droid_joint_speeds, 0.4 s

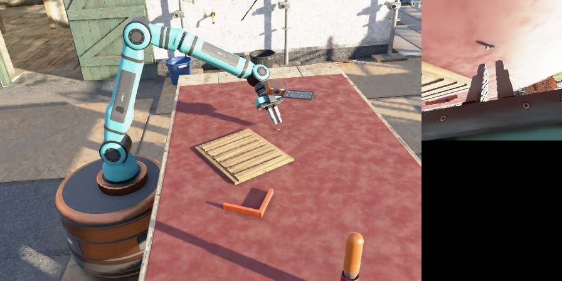R joints 1 16 102 -50 51 97, 841 -150 44, 30 -60 -74, 92 38 5, 14. Base. Camera 611 -1668 832, -4 87 -49, 100 0 -8

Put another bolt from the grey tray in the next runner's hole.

[0.17, 0.06, -0.22, 0.89, 0.18, -0.74, 0.88, 0.000, 0.000, 0.000]
